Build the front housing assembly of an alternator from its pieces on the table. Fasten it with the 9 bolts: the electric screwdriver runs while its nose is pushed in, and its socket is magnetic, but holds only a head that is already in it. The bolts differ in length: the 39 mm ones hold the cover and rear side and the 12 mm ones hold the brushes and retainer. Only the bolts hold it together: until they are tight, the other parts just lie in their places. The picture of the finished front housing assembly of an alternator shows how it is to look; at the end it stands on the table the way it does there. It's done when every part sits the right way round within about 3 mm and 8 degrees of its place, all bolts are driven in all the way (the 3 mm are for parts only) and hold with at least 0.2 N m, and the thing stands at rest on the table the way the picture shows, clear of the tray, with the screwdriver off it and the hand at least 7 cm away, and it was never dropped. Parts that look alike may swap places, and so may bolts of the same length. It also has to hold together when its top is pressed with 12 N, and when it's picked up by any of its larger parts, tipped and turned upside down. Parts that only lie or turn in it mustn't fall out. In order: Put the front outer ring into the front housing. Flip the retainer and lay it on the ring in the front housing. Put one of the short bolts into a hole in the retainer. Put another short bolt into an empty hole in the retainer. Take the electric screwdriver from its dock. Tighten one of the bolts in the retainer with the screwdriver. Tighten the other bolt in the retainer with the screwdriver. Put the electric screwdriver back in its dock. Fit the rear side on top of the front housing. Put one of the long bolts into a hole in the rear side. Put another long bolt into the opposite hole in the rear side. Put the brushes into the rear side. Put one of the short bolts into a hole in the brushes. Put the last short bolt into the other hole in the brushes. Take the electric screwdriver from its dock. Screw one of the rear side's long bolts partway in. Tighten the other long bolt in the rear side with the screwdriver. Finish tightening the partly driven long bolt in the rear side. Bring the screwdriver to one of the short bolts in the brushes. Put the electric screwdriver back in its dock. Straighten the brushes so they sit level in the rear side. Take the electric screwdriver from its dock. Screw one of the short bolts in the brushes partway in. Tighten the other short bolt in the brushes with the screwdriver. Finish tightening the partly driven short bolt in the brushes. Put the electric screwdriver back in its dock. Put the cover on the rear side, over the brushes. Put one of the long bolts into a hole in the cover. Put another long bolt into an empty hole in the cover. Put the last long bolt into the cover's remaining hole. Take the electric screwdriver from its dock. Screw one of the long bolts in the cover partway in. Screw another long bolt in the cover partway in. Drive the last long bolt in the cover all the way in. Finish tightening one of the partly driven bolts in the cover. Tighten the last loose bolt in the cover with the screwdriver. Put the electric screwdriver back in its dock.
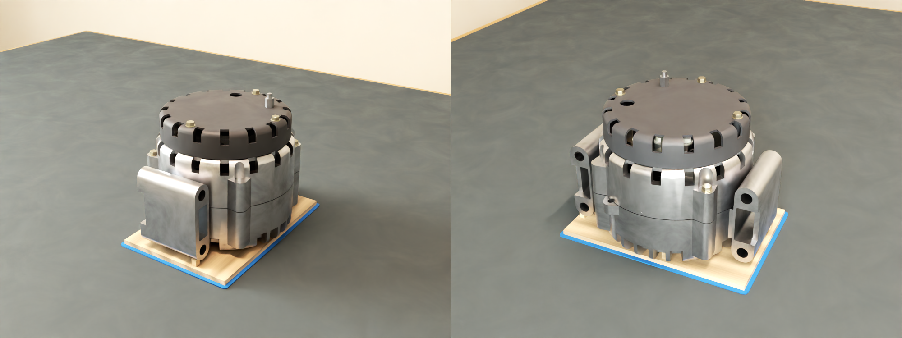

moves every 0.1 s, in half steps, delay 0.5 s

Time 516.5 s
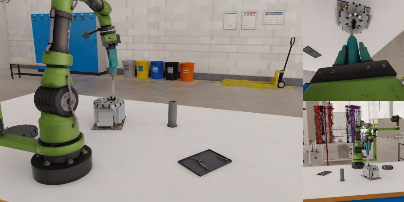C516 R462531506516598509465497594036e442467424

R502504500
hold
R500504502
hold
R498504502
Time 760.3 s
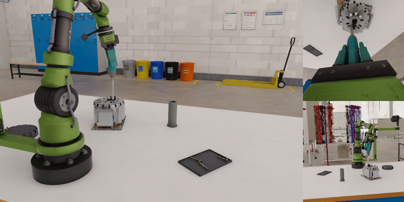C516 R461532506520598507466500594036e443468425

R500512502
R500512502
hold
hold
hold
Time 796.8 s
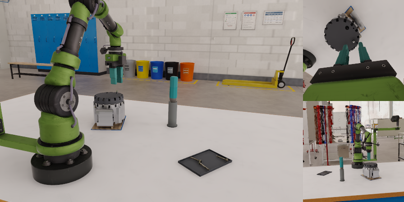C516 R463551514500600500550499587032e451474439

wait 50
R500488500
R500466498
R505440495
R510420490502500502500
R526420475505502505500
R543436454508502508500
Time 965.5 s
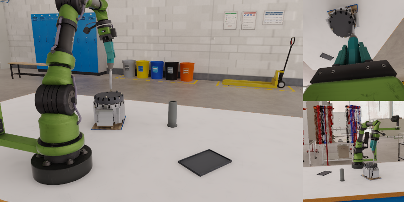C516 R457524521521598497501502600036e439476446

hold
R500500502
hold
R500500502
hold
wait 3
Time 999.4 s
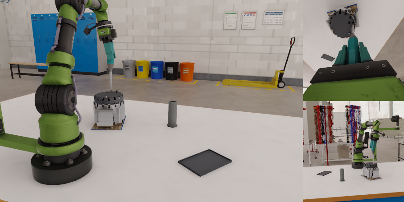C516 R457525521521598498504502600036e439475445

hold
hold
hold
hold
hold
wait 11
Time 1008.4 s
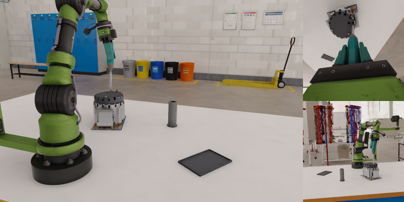C516 R457525521520598497504502600036e439476446

hold
hold
hold
hold
hold
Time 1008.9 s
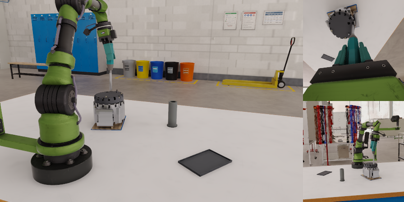C516 R457526521521598497504502600036e439476446

hold
hold
hold
hold
hold
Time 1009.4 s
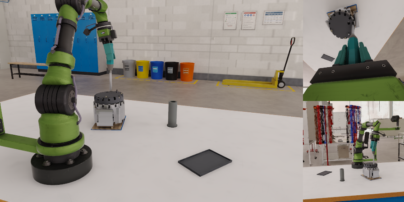C516 R456526521521598497504502600036e439476446

hold
hold
hold
hold
hold
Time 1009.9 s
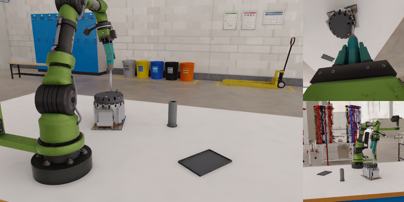C516 R456526521521598498504502600036e439476446

hold
hold
hold
hold
hold
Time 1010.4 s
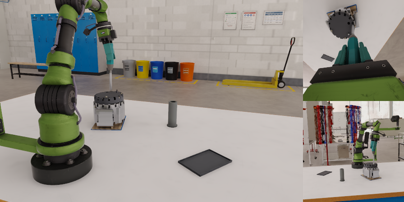C516 R456526521521598498504502600036e439476446

hold
hold
hold
hold
hold
hold
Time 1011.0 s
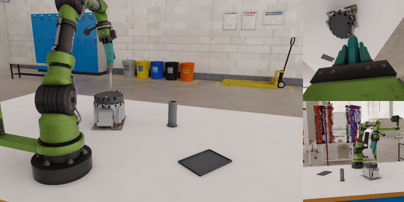C516 R456526521521598498504501600036e439475445

hold
hold
hold
hold
hold
hold
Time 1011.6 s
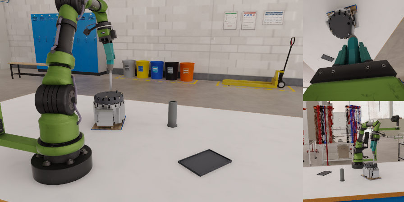C516 R456526521521598498504501600036e439475445

hold
hold
hold
hold
hold
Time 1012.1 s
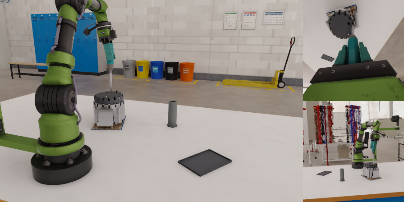C516 R456526521521598498504501600036e439475445

hold
hold
hold
hold
hold
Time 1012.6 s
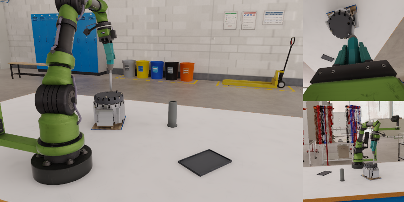C516 R456526521521598498504501600036e439475445

hold
hold
hold
hold
hold
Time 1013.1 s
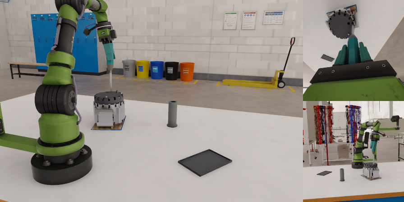C516 R456526522521598498504501600036e439475445

hold
hold
hold
hold
hold
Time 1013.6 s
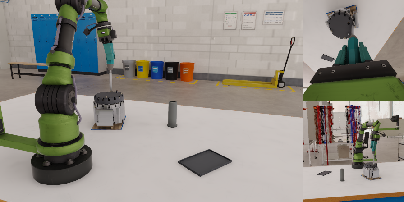C516 R456526522521598498504501600036e439475445

hold
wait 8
R500506498
R500508500
R500510500
R500510500
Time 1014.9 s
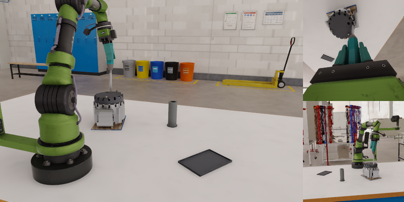C516 R456526522521598498504501600036e439475445

R500510500
R500510500
hold
hold
hold
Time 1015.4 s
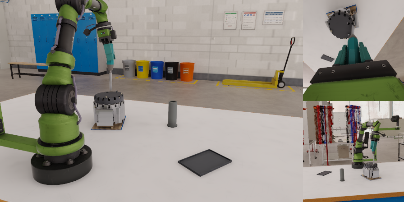C516 R456526522521598498503501600036e439476446

hold
hold
hold
hold
hold
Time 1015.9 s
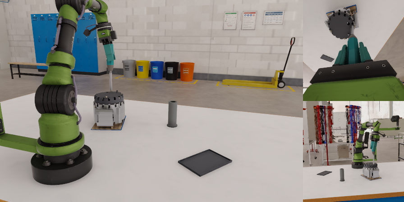C516 R457527522520598498503501600036e439476446

hold
hold
hold
hold
hold
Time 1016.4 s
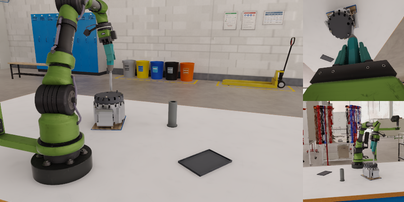C516 R457527522520598498503501600036e439476446

hold
R500508500
hold
R498506500
R497506497
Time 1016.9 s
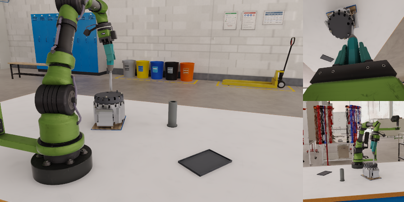C516 R457527522520598498503501600036e439476446

hold
R497508495
R499508496
R501508496
R505508497
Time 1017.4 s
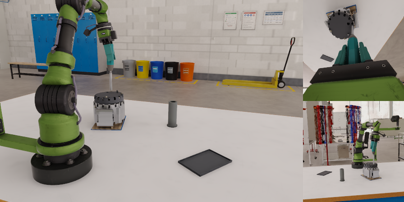C516 R457527522520598498503501600036e439476446

R504508499
R504508501
hold
R502508502
hold
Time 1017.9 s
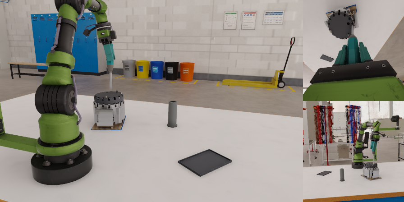C516 R456527522521598499503501600036e439475445

R500508502
R498508502
R496506501
R496506499
R497508497
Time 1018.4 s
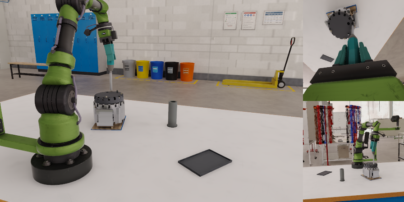C516 R457527522520598498503501600036e439476446

hold
hold
R500508498
R500510498
hold
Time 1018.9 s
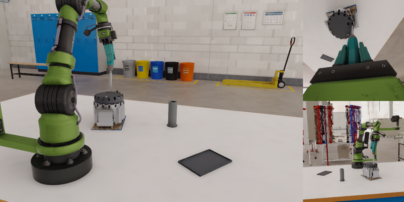C516 R457527522521598498503501600036e439476446

R500510498
hold
hold
hold
R500508498
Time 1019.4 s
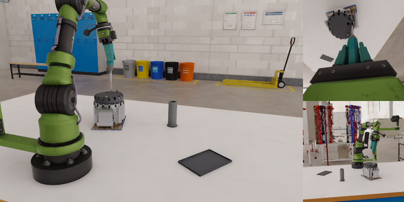C516 R456527522521598499503501600036e439476446

hold
hold
hold
hold
hold
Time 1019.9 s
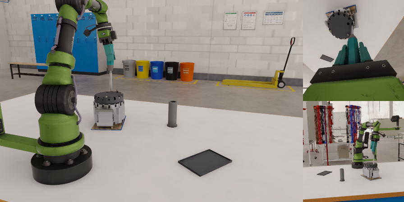C516 R457527522521598499503501600036e439475446

R498508500
R496508501
R494508499
R495508497
R497508493
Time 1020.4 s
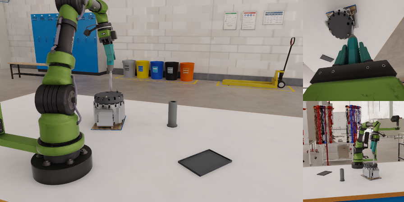C516 R457527522520598499503501600036e439475445

R499508494
R501508494
R503508495
R505508497
R504508499
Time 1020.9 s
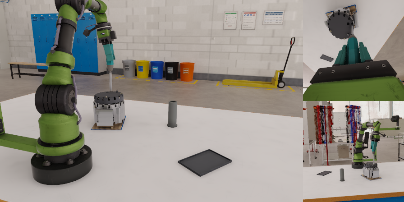C516 R456527522521598499503501600036e439475445

R504508501
R503506503
R501506504
hold
R497506503
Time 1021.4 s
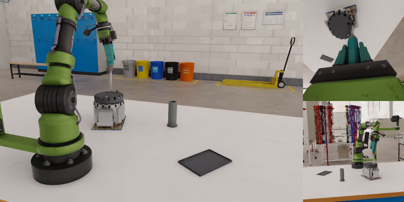C516 R457527521520598499503500600036e439475445

hold
R496506501
R494506499
R497506495
R499506494
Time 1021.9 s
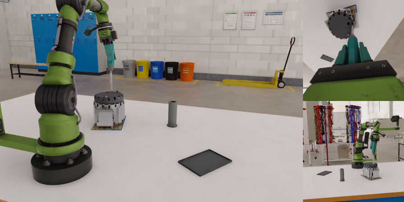C516 R457527522520598498503502600036e439476446

R501508494
hold
hold
R500508498
hold
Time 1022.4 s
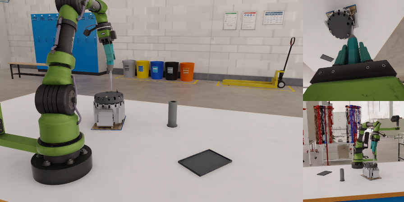C516 R456527522521598498503501600036e439476446

hold
hold
hold
hold
hold
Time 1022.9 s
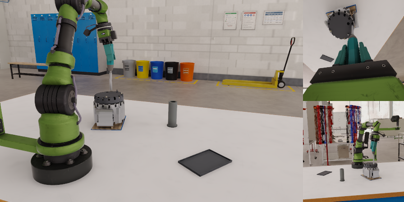C516 R457527522520598499503501600036e439475445

hold
hold
hold
hold
hold
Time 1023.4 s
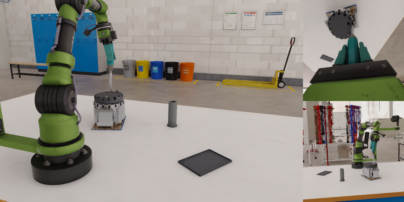C516 R457527522521598498503501600036e439475445

hold
hold
hold
hold
hold
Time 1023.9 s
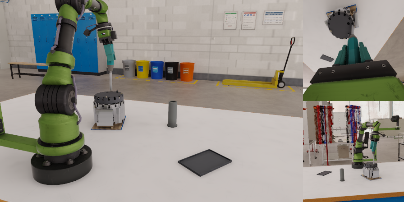C516 R457527522521598499503501600036e439475445

hold
hold
hold
R498508500
R498506502
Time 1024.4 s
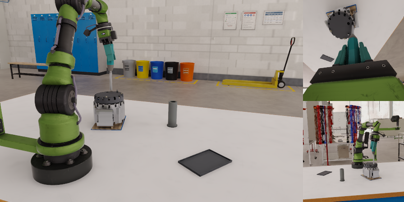C516 R457527522521598498503501600036e439475445

R496506501
R494508499
R493508494
R495508493
R499508494
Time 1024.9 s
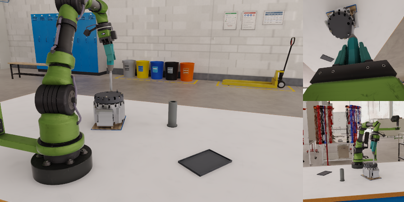C516 R457527522521598498503501600036e439475445

R503508495
R505508497
R507506497
R506506501
R505506503
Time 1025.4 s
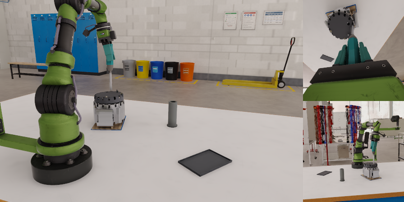C516 R456527521522598499503500600036e438475445

R503508505
R503508507
R499506506
R497506505
R493506503
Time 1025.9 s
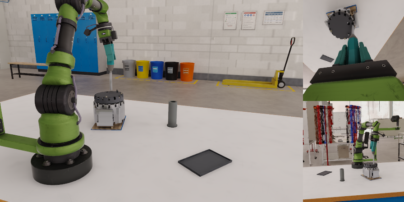C516 R457527521520598499503501600036e439475445

R492506500
R495506497
R497506495
R501506494
R503508495
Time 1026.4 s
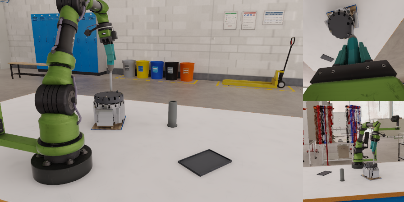C516 R457527523520598497503502600035e439476447

hold
hold
R500508498
hold
hold
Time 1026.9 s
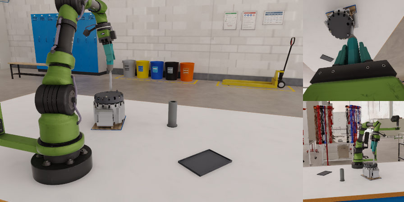C516 R456527522521598499503501600036e439476446

hold
R500508498
hold
hold
hold
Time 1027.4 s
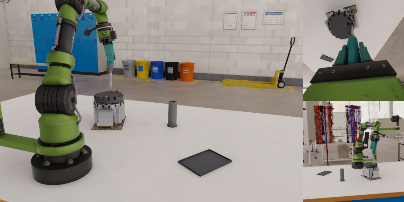C516 R457527522520598499503501600036e439475445

hold
hold
hold
hold
hold
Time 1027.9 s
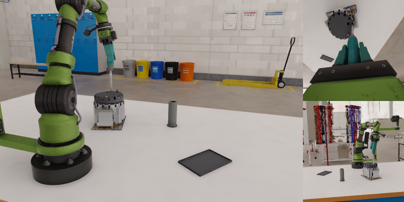C516 R457527522520598499503501600036e439475445

hold
hold
hold
hold
hold
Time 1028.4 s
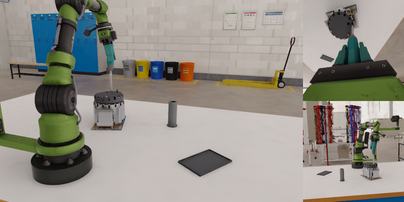C516 R457527522520598498503501600036e439475445

hold
R500506500
R500502500
R500500500
hold
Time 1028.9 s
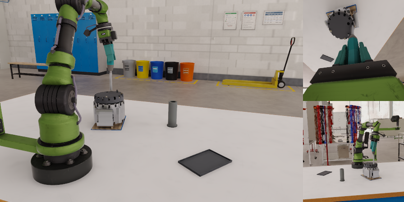C516 R457527522520598498503501600036e439475445

hold
hold
hold
hold
hold
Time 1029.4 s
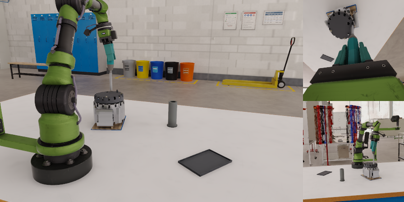C516 R457526522520598498503501600036e439476446

hold
hold
hold
hold
hold
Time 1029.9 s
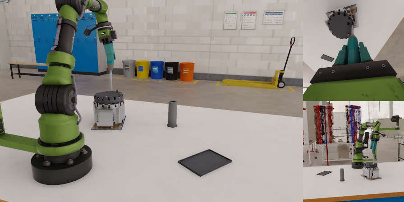C516 R457526522521598498504502600036e439476446

hold
hold
hold
hold
hold
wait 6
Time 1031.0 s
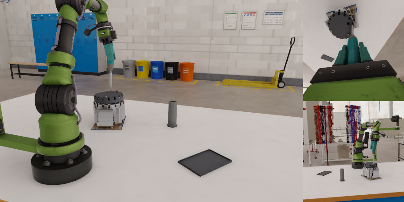C516 R457526522521598498504501600036e439476446

hold
hold
hold
hold
hold
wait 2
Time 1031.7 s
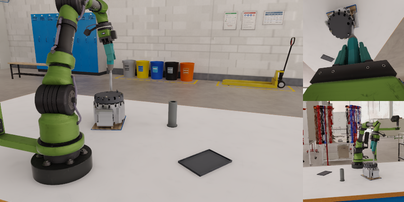C516 R457526522520598498504501600036e439476446

hold
hold
hold
hold
hold
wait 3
